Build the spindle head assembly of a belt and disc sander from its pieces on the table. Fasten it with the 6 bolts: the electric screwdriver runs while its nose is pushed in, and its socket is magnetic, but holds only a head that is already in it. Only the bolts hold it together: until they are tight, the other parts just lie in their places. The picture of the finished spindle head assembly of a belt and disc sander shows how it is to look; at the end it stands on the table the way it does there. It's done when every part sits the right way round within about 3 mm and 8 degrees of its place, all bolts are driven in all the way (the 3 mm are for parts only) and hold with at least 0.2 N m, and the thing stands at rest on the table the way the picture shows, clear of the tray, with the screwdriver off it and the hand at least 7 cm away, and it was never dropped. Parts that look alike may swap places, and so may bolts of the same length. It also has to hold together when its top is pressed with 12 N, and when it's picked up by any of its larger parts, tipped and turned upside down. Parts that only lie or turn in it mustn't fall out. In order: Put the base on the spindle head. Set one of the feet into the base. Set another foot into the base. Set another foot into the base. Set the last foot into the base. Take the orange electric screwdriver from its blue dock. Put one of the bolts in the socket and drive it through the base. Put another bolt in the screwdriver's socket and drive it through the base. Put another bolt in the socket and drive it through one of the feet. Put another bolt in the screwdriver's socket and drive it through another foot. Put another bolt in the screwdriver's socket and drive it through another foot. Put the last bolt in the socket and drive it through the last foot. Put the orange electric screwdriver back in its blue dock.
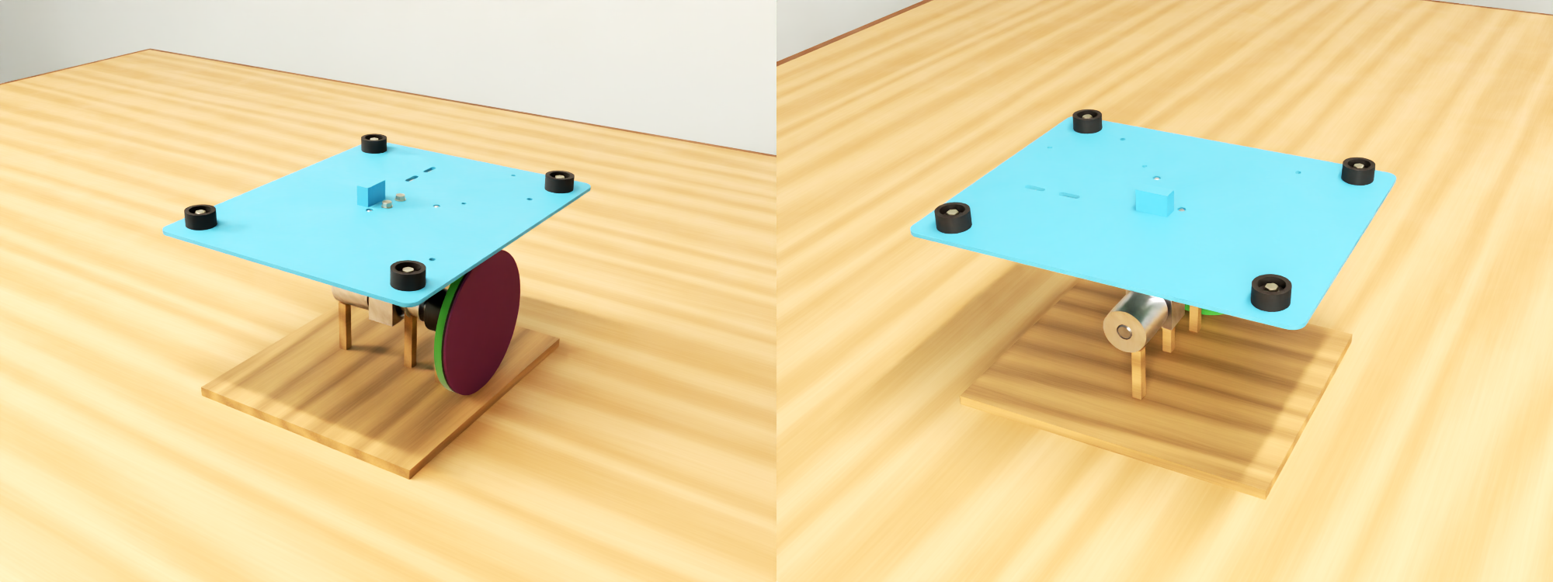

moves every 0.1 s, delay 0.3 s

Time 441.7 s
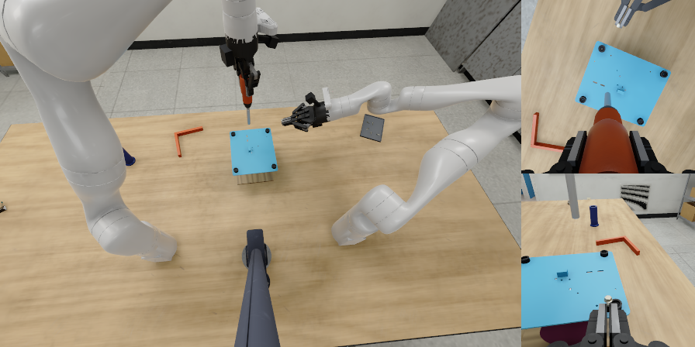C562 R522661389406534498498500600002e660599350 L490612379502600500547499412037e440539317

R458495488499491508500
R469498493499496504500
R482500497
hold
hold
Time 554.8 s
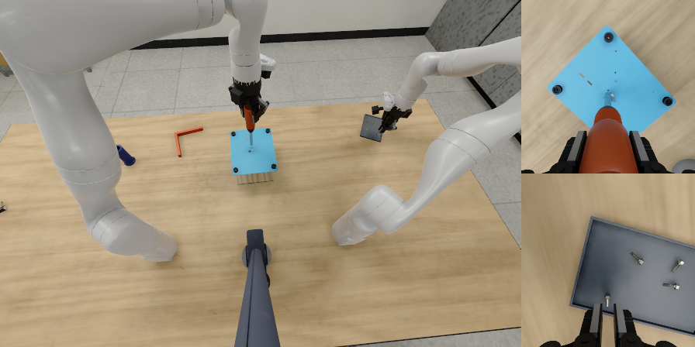C562 R640695408499600499510501599010e643569344 L491634373501600501578500438037e435538319

R500509500
R500505500
R500503500
hold
R500500500500500500497
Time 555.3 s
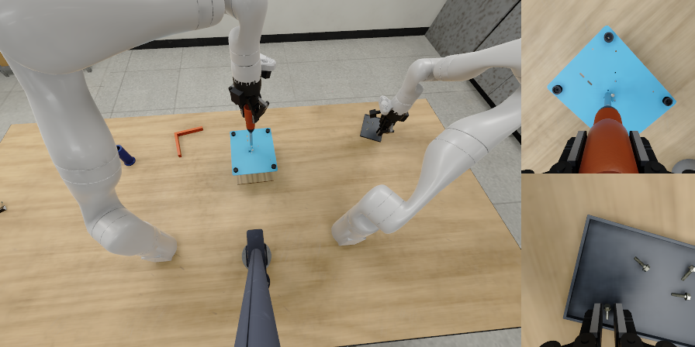C562 R640700408498600499510502599010e644572347 L491634373501600501578500438037e435538319

hold
hold
hold
hold
R499500500
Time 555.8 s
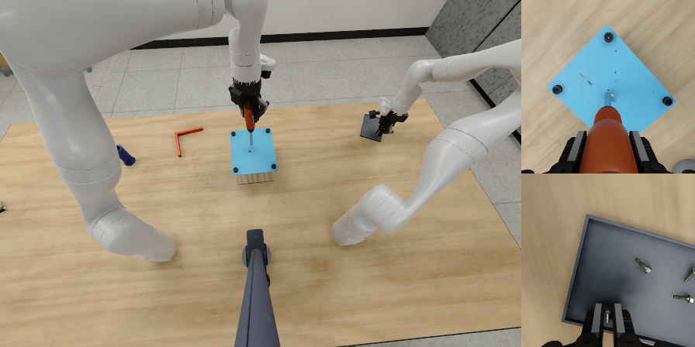C562 R640701408498600499510502599006e644572347 L491634373501600501578500438037e435538319

R497500501
R494500502
R492500503
R493500502
R495500502
R498500501
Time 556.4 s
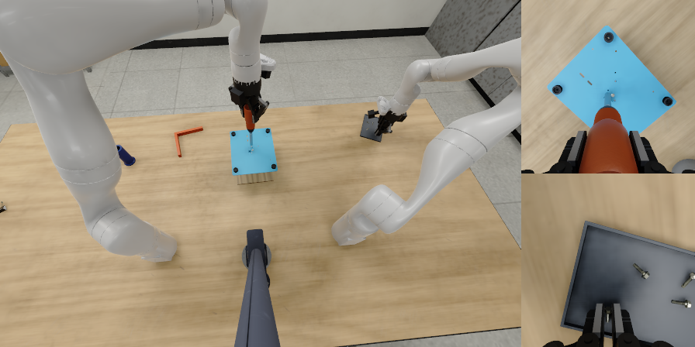C562 R638701409498600499510501599006e643572348 L491634373501600501578500438037e435538319

R499500500500500500504
R500500500
hold
hold
hold
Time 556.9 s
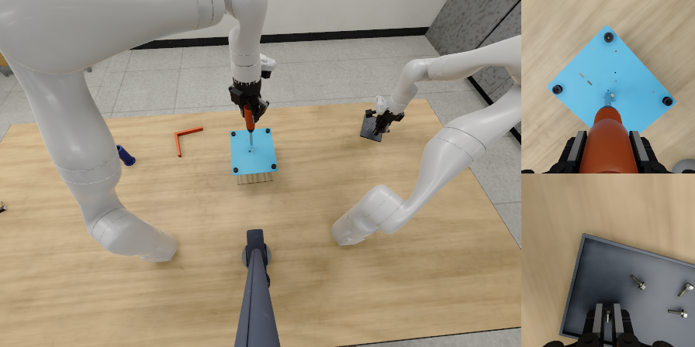C562 R636701410499600499510502599011e642572349 L491634373501600501578500438037e435538319

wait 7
Re482489508
hold
R499499501
R501500499500500500500
hold
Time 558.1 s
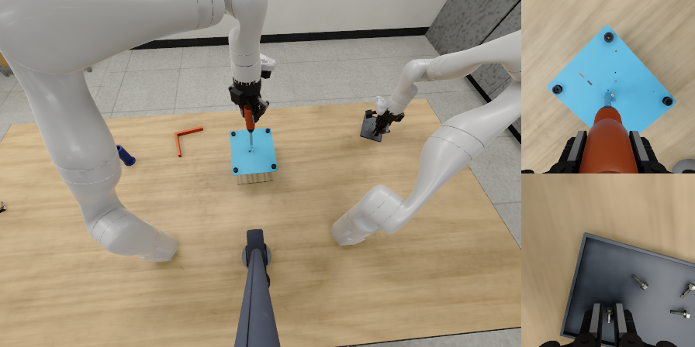C562 R636701410498600499510502599011e639570350 L491634373501600501578500438037e435538319

hold
hold
hold
hold
hold
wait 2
